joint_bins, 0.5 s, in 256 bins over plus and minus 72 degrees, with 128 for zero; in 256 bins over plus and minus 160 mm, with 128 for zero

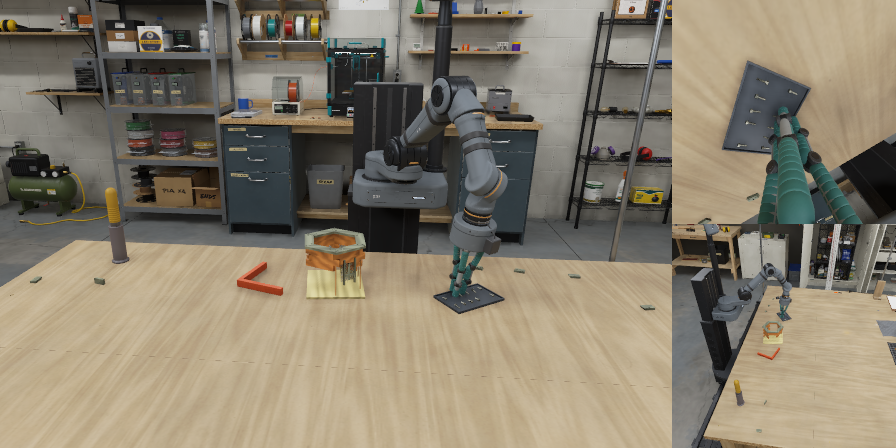R joints -21 -6 43 104 -17 50 5, 505 191 18, -13 -11 -98, 20 -98 9, 13. Torso joints 681. Base. Camera 1677 -6 595, -94 -9 -33, -10 100 0

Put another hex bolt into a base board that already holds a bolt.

128 128 128 128 128 128 128 18 128 128 128 128
